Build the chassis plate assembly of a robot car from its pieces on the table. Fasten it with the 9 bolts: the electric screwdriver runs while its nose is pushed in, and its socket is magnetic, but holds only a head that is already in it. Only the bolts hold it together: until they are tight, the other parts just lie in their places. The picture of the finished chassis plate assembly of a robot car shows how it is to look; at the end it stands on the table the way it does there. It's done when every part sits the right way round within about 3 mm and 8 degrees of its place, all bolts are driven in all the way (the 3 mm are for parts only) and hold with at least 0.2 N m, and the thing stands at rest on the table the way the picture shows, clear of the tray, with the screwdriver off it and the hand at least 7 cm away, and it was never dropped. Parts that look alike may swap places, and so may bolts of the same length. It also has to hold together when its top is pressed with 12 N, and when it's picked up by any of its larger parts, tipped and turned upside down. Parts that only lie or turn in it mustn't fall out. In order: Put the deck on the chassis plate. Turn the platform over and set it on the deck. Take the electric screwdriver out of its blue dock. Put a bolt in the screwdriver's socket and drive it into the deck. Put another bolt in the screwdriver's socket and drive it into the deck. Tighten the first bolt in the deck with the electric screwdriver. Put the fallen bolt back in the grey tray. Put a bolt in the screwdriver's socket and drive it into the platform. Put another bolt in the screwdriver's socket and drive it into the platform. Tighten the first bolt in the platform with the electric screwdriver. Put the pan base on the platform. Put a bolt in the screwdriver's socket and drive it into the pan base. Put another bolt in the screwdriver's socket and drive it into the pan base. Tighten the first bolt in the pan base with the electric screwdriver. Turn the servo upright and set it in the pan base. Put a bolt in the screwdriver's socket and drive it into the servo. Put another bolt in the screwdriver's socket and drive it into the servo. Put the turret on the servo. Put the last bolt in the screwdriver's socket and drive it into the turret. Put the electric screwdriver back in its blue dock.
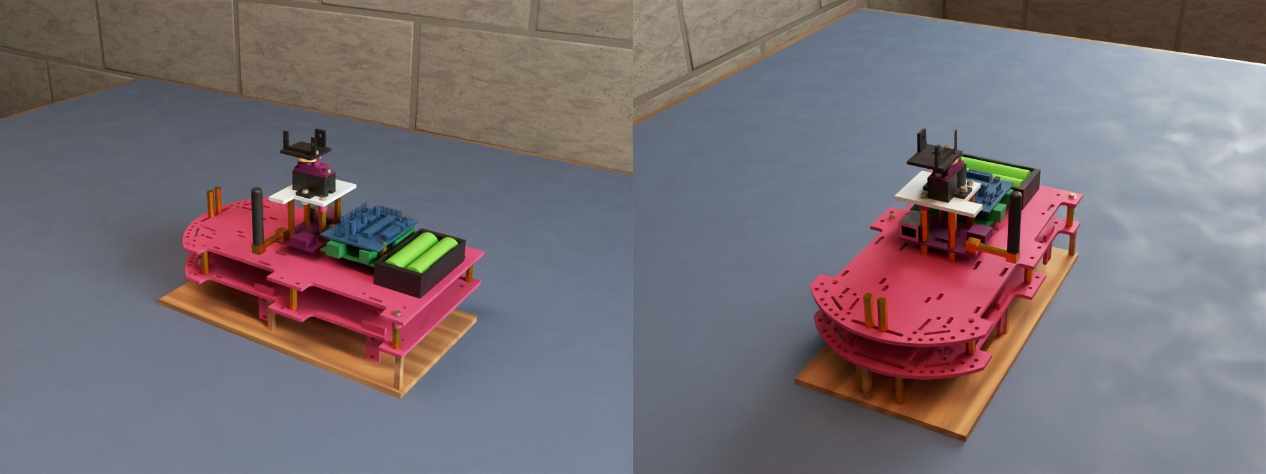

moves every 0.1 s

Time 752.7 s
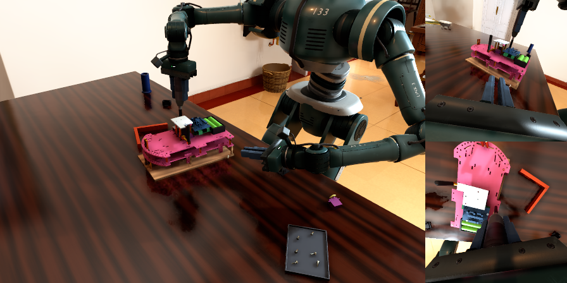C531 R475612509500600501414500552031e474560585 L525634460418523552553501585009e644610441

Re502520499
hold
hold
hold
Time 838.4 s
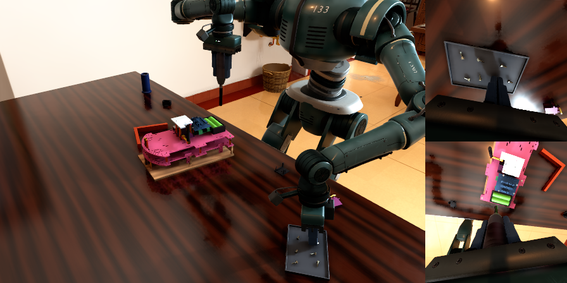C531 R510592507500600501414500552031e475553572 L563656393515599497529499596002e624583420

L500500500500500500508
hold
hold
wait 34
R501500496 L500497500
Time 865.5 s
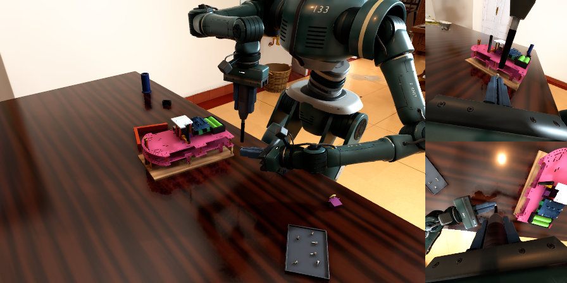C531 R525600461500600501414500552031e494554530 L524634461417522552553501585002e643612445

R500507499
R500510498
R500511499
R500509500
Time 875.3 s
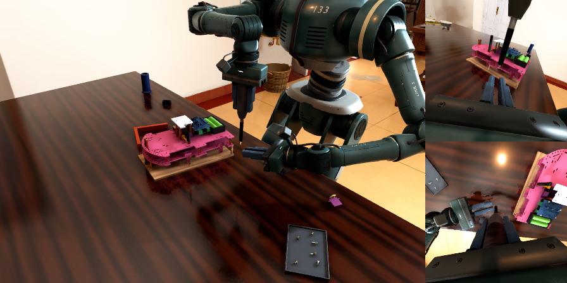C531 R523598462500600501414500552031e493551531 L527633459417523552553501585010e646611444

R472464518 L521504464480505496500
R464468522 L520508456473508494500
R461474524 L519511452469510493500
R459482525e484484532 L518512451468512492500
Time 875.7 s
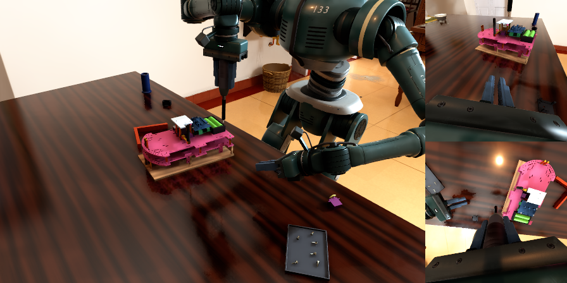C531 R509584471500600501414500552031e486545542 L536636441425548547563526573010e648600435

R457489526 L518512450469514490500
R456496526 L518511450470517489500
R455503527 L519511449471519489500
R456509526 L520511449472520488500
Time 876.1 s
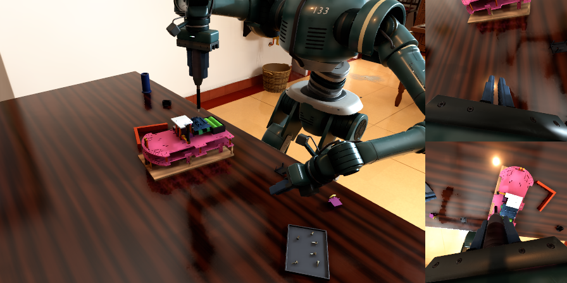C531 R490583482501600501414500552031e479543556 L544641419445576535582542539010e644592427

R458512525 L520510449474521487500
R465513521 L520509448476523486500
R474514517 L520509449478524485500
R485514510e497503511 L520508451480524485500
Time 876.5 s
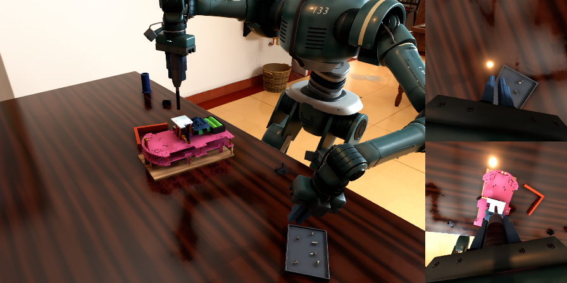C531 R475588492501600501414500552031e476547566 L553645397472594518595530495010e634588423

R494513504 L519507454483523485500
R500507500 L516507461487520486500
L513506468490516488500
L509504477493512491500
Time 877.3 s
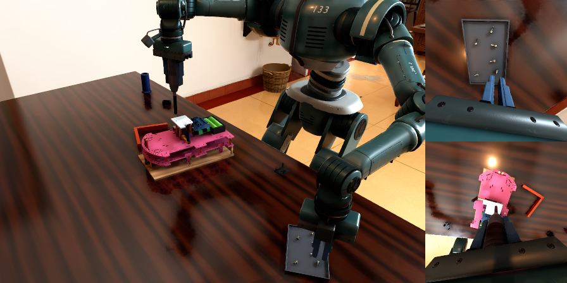C531 R473592492500600501414500552031e476548567 L561648375500600499589499455010e621583420

hold
hold
hold
hold
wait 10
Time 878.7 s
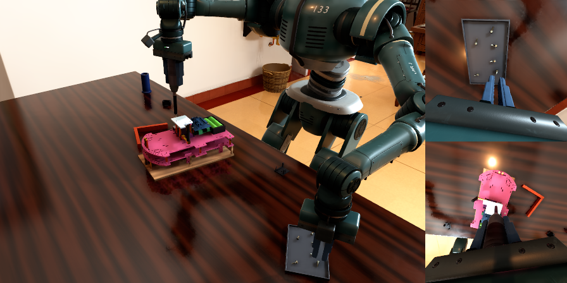C531 R473592492500600501414500552031e476548567 L561648375500600499590499456010e621583420

hold
hold
hold
hold
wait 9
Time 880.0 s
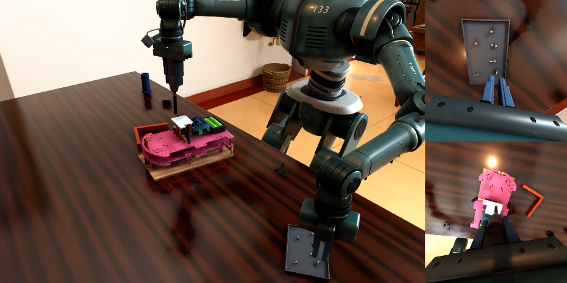C531 R473592492500600501414500552031e476548567 L561648375500600499590499456010e621583420

hold
hold
R500501500
R500503501
R500506502
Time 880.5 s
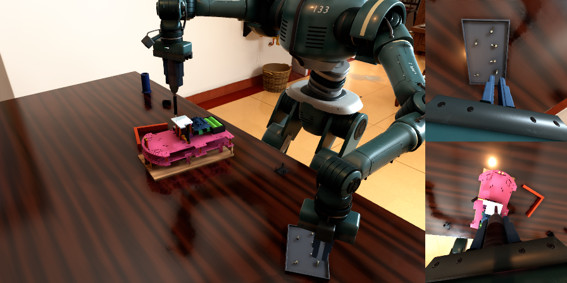C531 R473593492500600501414500552031e476548568 L561648375500600499590499456010e621583420

R500506501
R501505501
R501503500
hold
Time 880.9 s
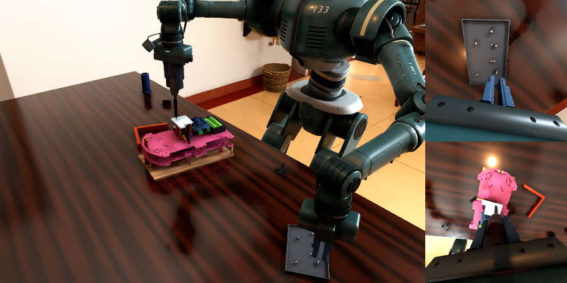C531 R473596493500600501414500552031e476549568 L561648375500600499590499456010e621583420

R500501500
R500501500
R500501500
R500501500
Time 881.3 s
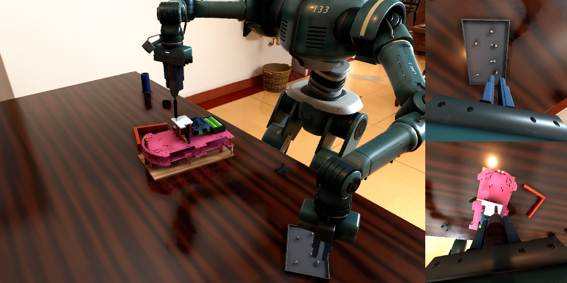C531 R473596493500600501414500552031e476550568 L561648375500600499590499456010e621583420

hold
R500501500
R501501500
R501501500
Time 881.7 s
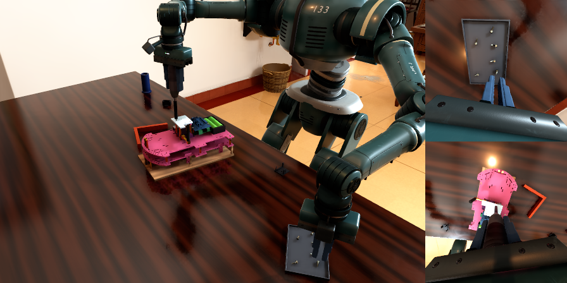C531 R473597493500600501414500552031e475550568 L561648375500600499590499456010e621583420

R500501500
R500501500
R500501500
R500501500
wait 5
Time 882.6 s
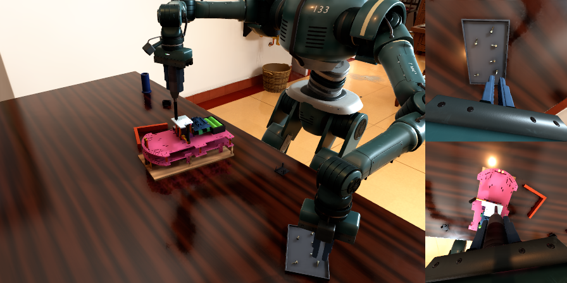C531 R473598493500600501414500552031e475550568 L561648375500600499590499456010e621583420

Re500514499
hold
hold
R500501500
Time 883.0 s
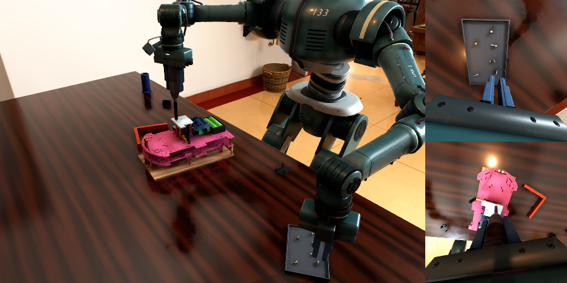C531 R473598493500600501414500552031e476554568 L561648375500600499590499456010e621585420

hold
hold
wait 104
R500501499
R499500499
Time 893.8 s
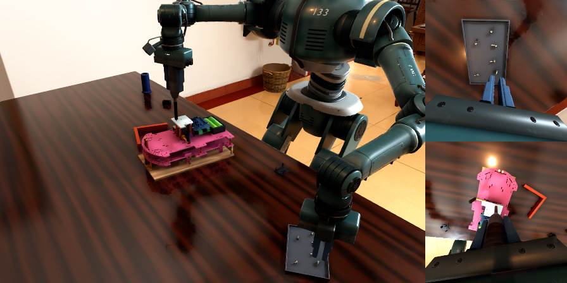C531 R473598493500600501414500552031e476554568 L561648375500600499590499456010e621585420

hold
R499500499
hold
hold
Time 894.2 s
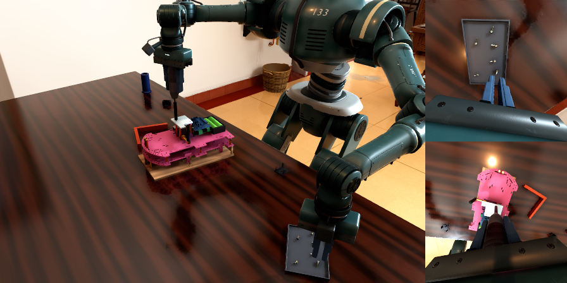C531 R473598492501600501414500552031e476554567 L561648375500600499590499456010e621585420

R500499500
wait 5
Re500504499
hold
hold
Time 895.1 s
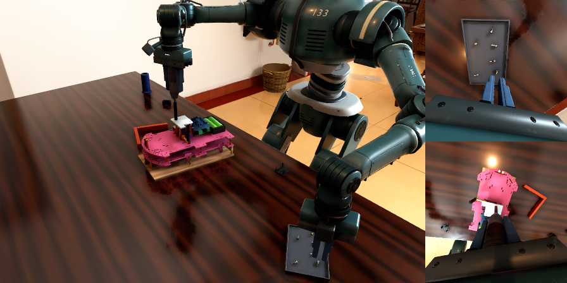C531 R473598492500600501414500552031e476555567 L561648375500600499590499456010e621585420

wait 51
R500500500
R500502500
R500503500
R500505500
R500507500
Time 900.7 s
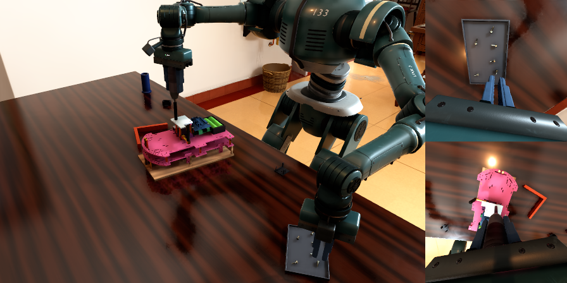C531 R473598492500600501414500552031e476555567 L561648375500600499590499456010e621585420

hold
hold
hold
hold
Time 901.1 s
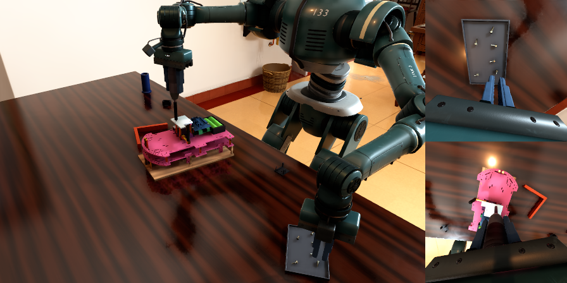C531 R473598493500600501414500552031e476555567 L561648375500600499590499456010e621585420

hold
hold
hold
hold
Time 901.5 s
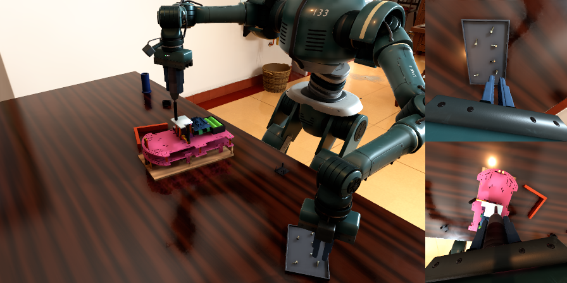C531 R473599492500600501414500552031e476555567 L561648375500600499590499456010e621585420

hold
hold
hold
hold
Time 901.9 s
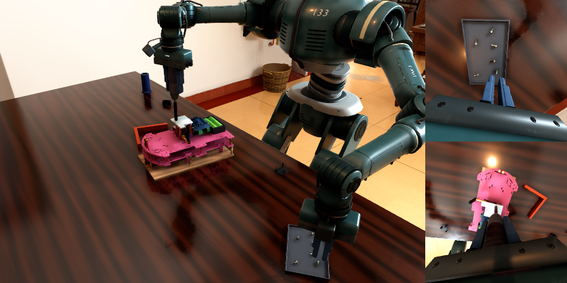C531 R473599492500600501414500552031e476555567 L561648375500600499590499456010e621585420

hold
hold
hold
hold
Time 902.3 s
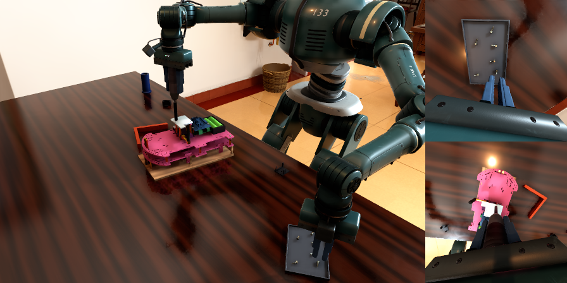C531 R473599492500600501414500552031e476555567 L561648375500600499590499456010e621585420

hold
hold
hold
hold
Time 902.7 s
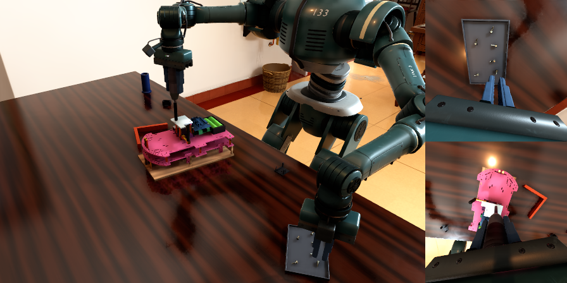C531 R473599492500600501414500552031e476555567 L561648375500600499590499456010e621585420

hold
hold
hold
hold
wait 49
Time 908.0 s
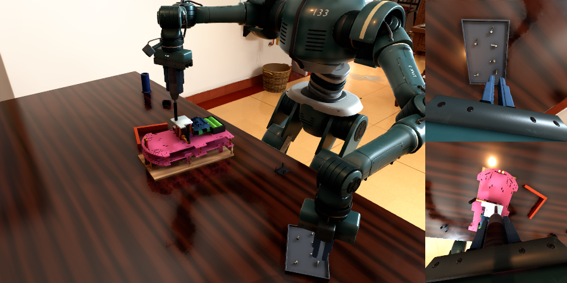C531 R473599492500600501414500552031e476555567 L561648375500600499590499456010e621585420

hold
hold
hold
hold
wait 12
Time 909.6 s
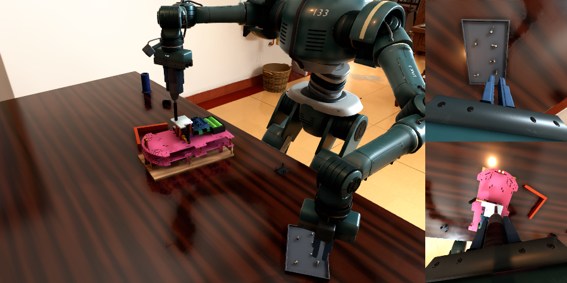C531 R473599492500600501414500552031e476555567 L561648375500600499590499456010e621585420

hold
hold
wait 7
R499501500 L499503499
R499496500 L499510498
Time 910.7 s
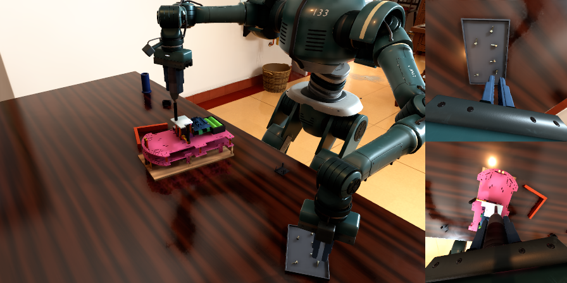C531 R473598493501600501414500552031e476555567 L561649375500600499590499455010e621585420

R500489499 L499516497
R503477497 L500518498
R512474493 L500516500
R528488483 L500511500
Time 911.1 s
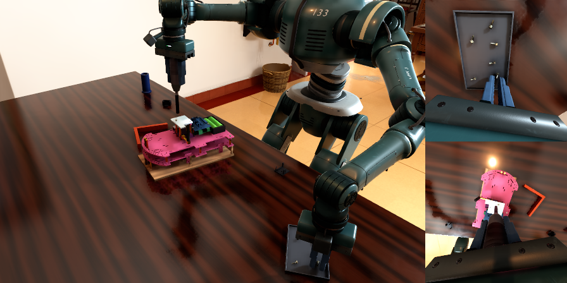C531 R477591490500600501414500552031e476552565 L561656374500600499590499456010e618587421

R542502475 L500507500
R547508471
R547508471 L500501500500500500490
R547509472
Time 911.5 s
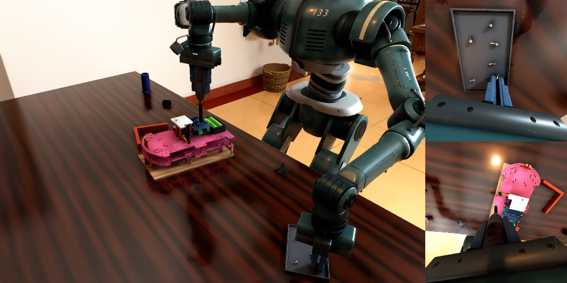C531 R497594478500600501414500552031e480552553 L561657374500600499590499456002e618588421

R547509473
R547509473
R545509473
R540508477
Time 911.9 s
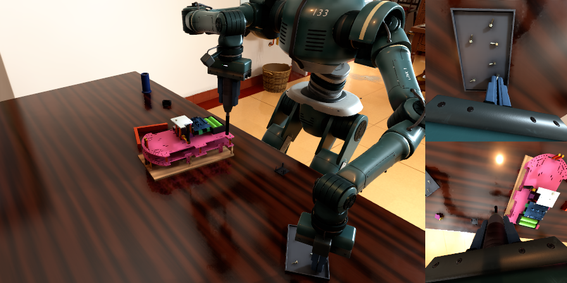C531 R516598467500600501414500552031e488554538 L561657374500600499590499455002e618588421

R532506482
R522503487
R513501492
R506500496
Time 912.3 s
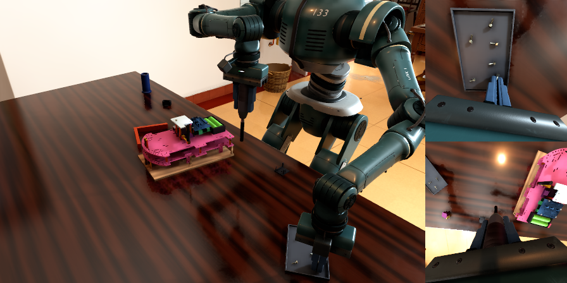C531 R525600462500600501414500552031e494554531 L561657374500600499590499456002e618588421

hold
hold
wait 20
L500499500
L500490500
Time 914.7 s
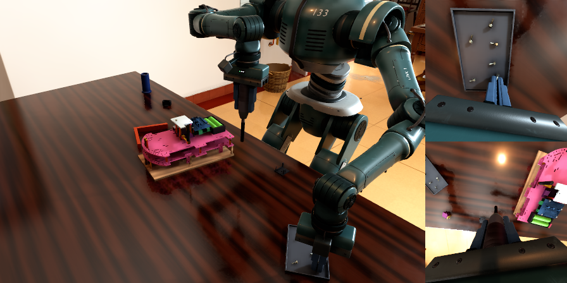C531 R525600461500600501414500552031e494554530 L561657374500600499590499455002e618588421

L499479502500499501500
L495473513504493505500
L490473527508486510500
L485482541512480514500
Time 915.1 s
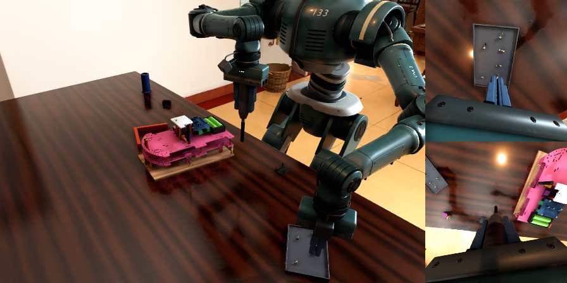C531 R525600461500600501414500552031e494554530 L559647380493600504593508465002e624585420

L481491550516476517500
L480496554520475517500
L479495553522475517500
L478494553524475515500
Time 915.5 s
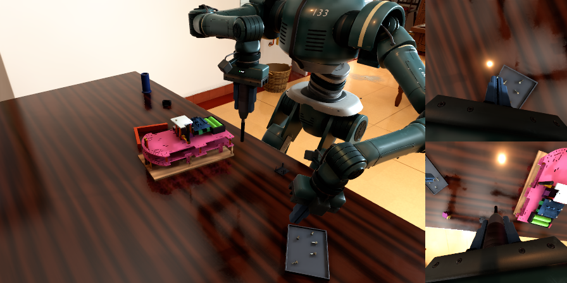C531 R525600461500600501414500552031e494554530 L550644402465591521594535506002e637589423

L479494553526477514500
L480494553528478513500
L480494553529479512500
L480493553530482511500
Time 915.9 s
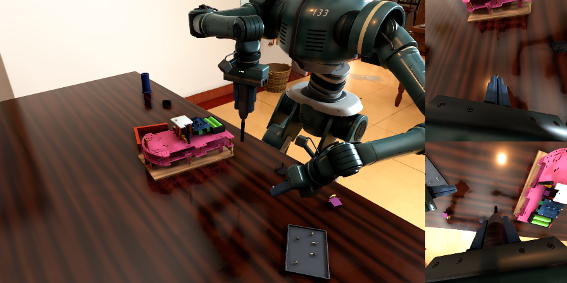C531 R525600461500600501414500552031e494554530 L542641425439570538577539550002e645594428

L481492552531484511500
L482492551532486510500e507527524
L484492548531488508500
L486492541527492506500
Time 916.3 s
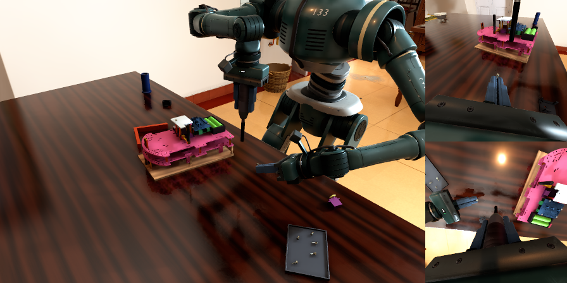C531 R525600461500600501414500552031e494554530 L534638447422540549559518579002e649605438

L487493533522494505500
L485494526515497504500
L483494520509499502500
L484494513
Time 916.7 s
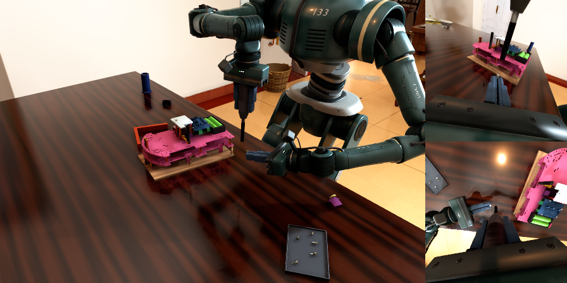C531 R525600461500600501414500552031e494554530 L527635459418523552553501585002e646612444

L488496508
L493497504500500501500
L498499501
hold
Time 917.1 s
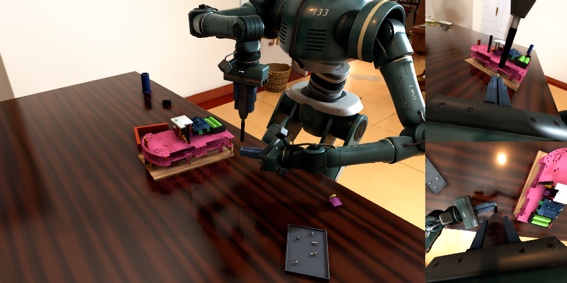C531 R525600461500600501414500552031e494554530 L524634461417522552553501585002e643613444

hold
hold
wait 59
R500504500
R500510499
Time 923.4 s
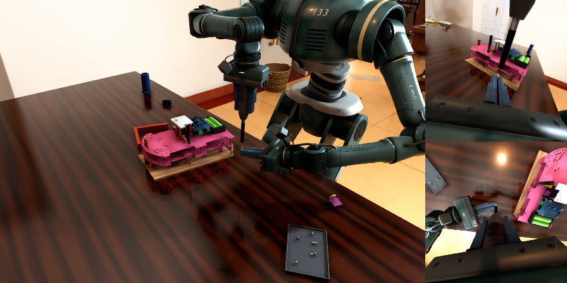C531 R525601461500600501414500552031e494555530 L524634461417522552553501585002e643613444

R500512499
R500511499
R500509500
R500507500
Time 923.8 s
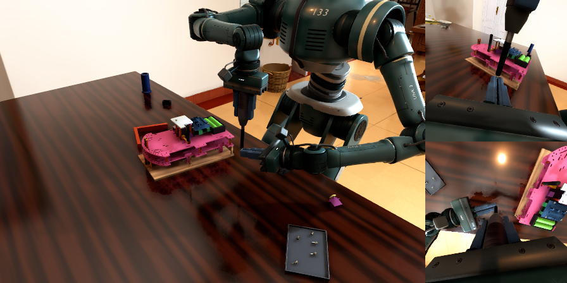C531 R525605461501600501414500552031e494557530 L524635461418523552553501585002e643613444

hold
R500504500
hold
R500504500
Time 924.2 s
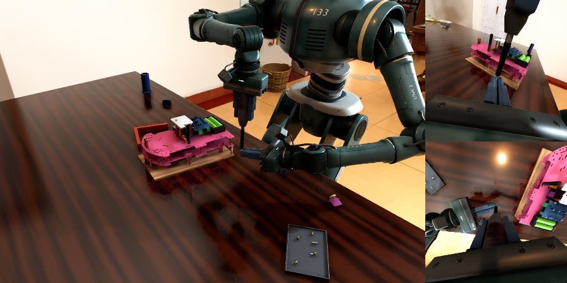C531 R525606461500600501414500552031e494557530 L524635461418523552553501585001e643613444

R500504500
R500504500
R500504501
R500504500
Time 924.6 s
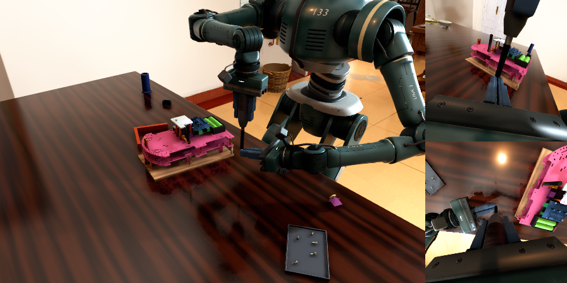C531 R525606461500600501414500551031e494558530 L524635461418523552553501585002e643613444

R501504500
R501504500
R501504500
R501504500
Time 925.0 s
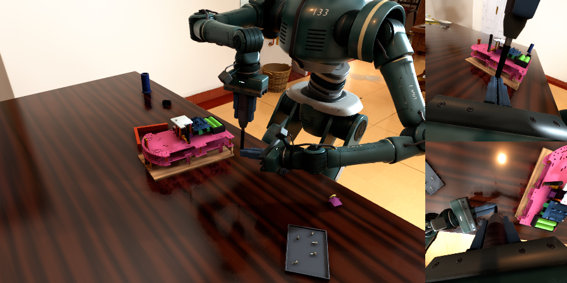C531 R525607461500600501414500552031e494558530 L524635461418523552553501585002e643613444

hold
R501504500
R500504500
hold
